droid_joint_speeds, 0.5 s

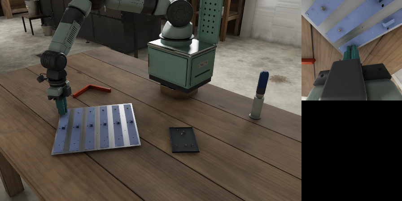R joints 39 73 37 80 -53 45 -104, 540 -194 25, 1 0 -100, 85 52 0, 6. Camera 975 748 609, -63 -61 -48, -70 72 0

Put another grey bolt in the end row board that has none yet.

[0.00, 0.01, 0.00, -0.01, 0.00, 0.00, 0.00, 1.00]
